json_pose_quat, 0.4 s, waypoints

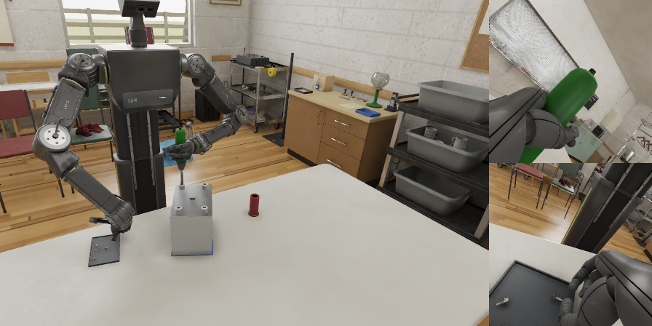R 334 -226 16, -11 -22 -97, -90 43 0, 4, tips 15 27 90, 15 51 92, 5 37 62, -8 34 56, -18 32 50. L 363 -18 338, 7 -99 10, -97 -9 -22, 0, tips 14 -45 102, 17 -65 105, 4 -38 104, -10 -50 102, -23 -51 91. Base. Camera 1340 -369 791, -74 51 -44, 54 84 5
{"right": {"position": [0.334, -0.226, 0.016], "rotation": [0.103, 0.531, -0.838, 0.064], "gripper": 0.004, "thumb": [0.015, 0.027, 0.090], "index": [0.015, 0.051, 0.092], "middle": [0.005, 0.037, 0.062], "ring": [-0.008, 0.034, 0.056], "little": [-0.018, 0.032, 0.050]}, "left": {"position": [0.363, -0.018, 0.338], "rotation": [0.439, 0.437, -0.510, 0.597], "gripper": 0.000, "thumb": [0.014, -0.045, 0.102], "index": [0.017, -0.065, 0.105], "middle": [0.004, -0.038, 0.104], "ring": [-0.010, -0.050, 0.102], "little": [-0.023, -0.051, 0.091]}, "base": [0.000, 0.000, 0.000]}

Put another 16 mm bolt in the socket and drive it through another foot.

{"right": {"position": [0.332, -0.230, -0.001], "rotation": [0.102, 0.535, -0.837, 0.059], "little": [-0.017, 0.032, 0.050]}, "left": {"position": [0.364, -0.018, 0.372], "rotation": [0.439, 0.435, -0.510, 0.599], "thumb": [0.013, -0.071, 0.087], "index": [0.017, -0.057, 0.105], "middle": [0.005, -0.026, 0.098], "little": [-0.023, -0.050, 0.091]}}
